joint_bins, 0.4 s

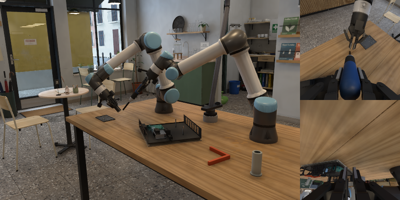R joints -22 18 103 84 72 20, 519 -384 120, -41 50 -76, -75 -67 -3, 12. L joints 53 23 94 158 92 15, 414 -249 260, 43 -50 -75, -64 -76 14, 32. Camera 1423 1109 567, -61 -76 -22, -78 63 -3

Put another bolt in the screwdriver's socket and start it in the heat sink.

119 122 134 146 142 50 36 113 102 134 85 118 116 0
